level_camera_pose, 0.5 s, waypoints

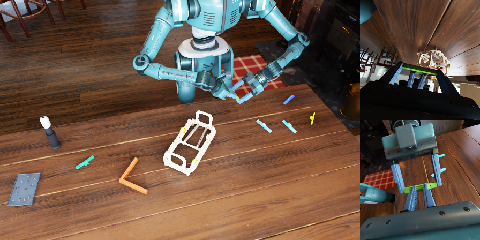R 280 910 1048, 76 61 22, 27 0 -96, 17. L 300 916 1053, -76 61 -22, 27 0 -96, 85. Base. Camera 1074, 2 72 69, 100 -2 0
R570728512576561522527500404017 L575729513424561478527500404085 B500500500

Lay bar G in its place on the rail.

R570728512576561522527500404000 L575729513424561478527500404110
